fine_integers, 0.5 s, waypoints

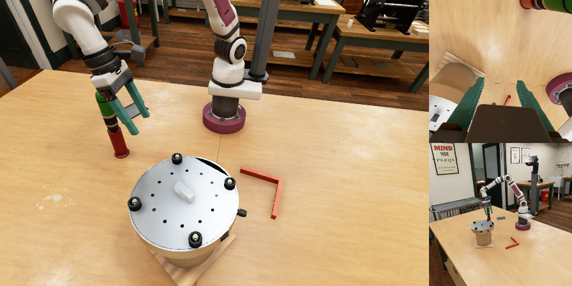R 308 -193 205, 0 31 -95, -100 4 1, 57. Camera 715 33 552, -72 -6 -69, -13 99 5
30828,-19274,20508,-20090,21001,3323,5714

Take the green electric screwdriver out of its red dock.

25398,-25911,19504,-23077,24268,-3627,6014
